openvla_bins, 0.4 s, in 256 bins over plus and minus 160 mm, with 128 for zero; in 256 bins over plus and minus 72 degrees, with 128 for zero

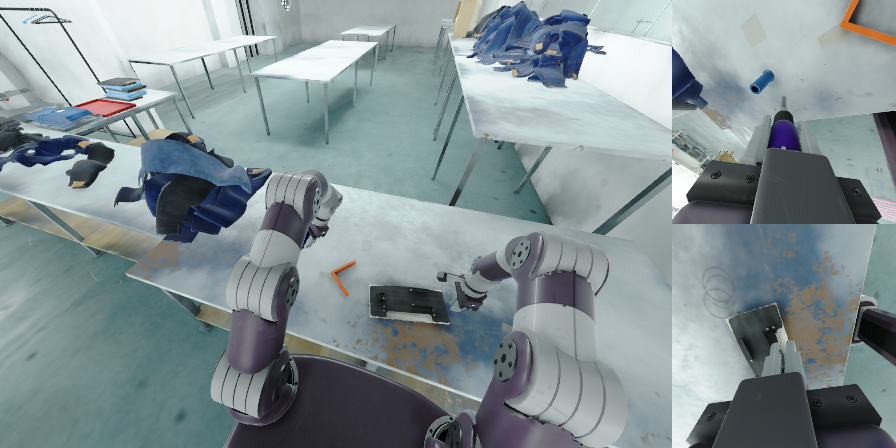R 406 277 759, 0 70 72, -20 70 -68, 9. L -114 59 830, -43 62 66, 53 76 -37, 37. Base. Camera 913, 0 -70 -71

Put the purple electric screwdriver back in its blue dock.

127 128 128 128 128 128 25 127 128 128 128 128 128 0 128 204 128
